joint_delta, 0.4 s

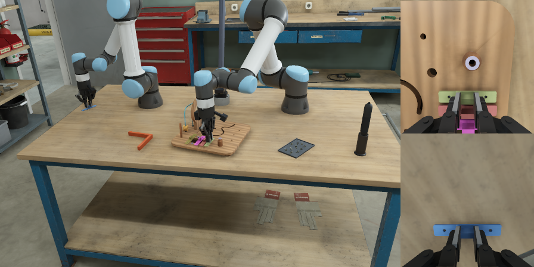R joints -97 2 142 144 90 23, 152 -777 30, 0 0 -100, 87 -49 0, 17. L joints 28 27 101 128 93 -74, 532 28 57, 1 6 -100, 98 -22 0, 17. Camera 1915 318 796, -87 -21 -46, -21 98 -5

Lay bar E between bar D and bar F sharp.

R503471491462500503493 L500499499498500500513
